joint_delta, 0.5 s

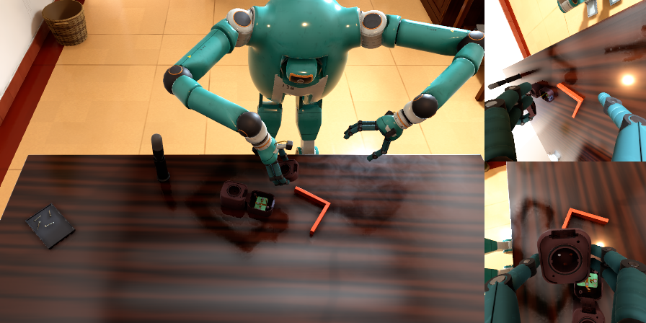R joints 91 60 -62 94 -76 68 -120, 537 -82 911, 1 49 -87, 99 -14 -7, 69, tips 0 -44 146, 12 43 146, -12 43 146. L joints 89 89 -73 115 -52 52 103, 443 173 929, 0 -65 -76, 32 72 -61, 101, tips 0 60 146, 12 -59 147, -12 -59 147. Torso joints 424. Base. Camera 1345 -216 1935, -64 0 -77, -1 100 1

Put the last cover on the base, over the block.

R579422367385371626573485t500508500i500495500m500494500 L674390407537231735720501t500500500i500500500m500500500 T501 B500500500
